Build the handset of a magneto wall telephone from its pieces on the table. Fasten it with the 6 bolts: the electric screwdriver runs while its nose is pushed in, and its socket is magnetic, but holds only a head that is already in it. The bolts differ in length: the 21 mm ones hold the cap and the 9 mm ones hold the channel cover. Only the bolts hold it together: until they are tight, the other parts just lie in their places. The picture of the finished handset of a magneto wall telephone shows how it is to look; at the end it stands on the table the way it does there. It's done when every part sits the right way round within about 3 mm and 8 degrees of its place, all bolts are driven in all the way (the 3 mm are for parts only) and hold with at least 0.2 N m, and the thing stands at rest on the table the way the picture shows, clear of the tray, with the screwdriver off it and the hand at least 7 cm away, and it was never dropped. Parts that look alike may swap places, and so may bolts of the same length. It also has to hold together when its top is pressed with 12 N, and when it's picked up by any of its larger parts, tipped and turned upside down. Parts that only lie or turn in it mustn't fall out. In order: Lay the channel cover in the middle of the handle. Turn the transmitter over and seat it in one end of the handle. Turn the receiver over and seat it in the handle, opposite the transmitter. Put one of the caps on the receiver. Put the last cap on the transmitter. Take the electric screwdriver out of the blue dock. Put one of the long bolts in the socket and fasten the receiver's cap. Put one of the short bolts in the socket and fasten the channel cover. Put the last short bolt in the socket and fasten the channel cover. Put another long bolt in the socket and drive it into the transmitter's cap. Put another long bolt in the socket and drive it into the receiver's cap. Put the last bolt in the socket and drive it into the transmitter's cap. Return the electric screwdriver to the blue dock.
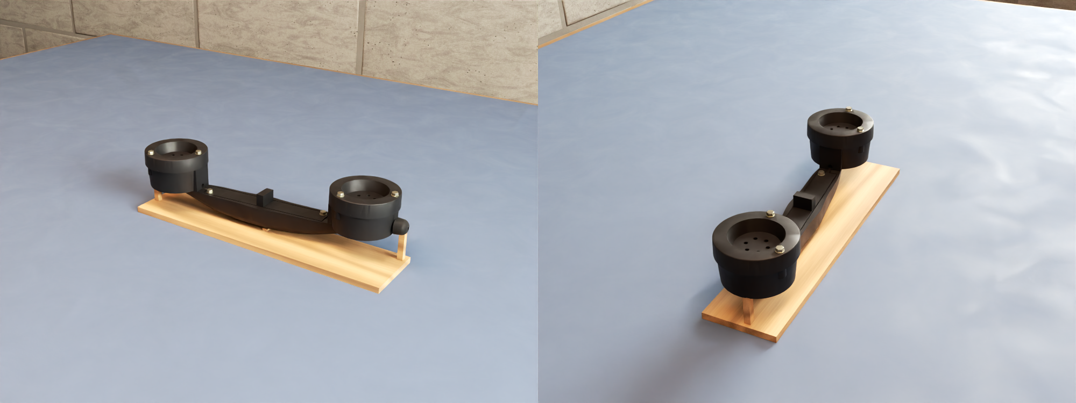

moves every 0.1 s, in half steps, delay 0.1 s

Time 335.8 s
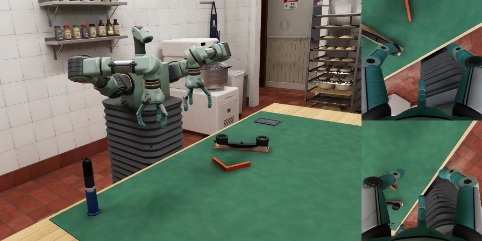C517 R469597567500600501427500568080t500452647i541524646m458524646e400538571 L514596628500600500432500427118t500567647i558466647m442467647e552539689

B500437499
B500434499
B500432499
B500431499
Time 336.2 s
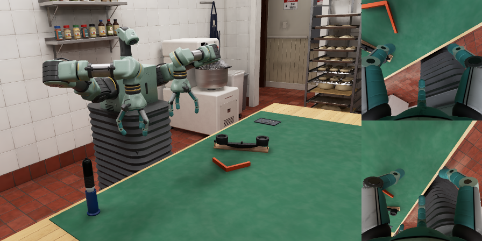C517 R452597548500600501427500569080t500452647i541524646m458524646e384538552 L497596608500600500432500427118t500567647i558466647m442467647e536539670

B500429499
B500428499
B500427499
B500428499
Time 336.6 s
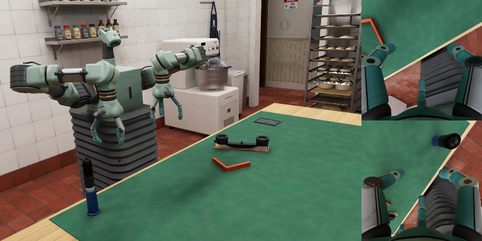C517 R433597526500600501427500569080t500452647i541524646m458524646e365538530 L478596586500600500431500427118t500567647i558466647m442467647e518539648

B500428499
B500429499
B500430499
B500432499
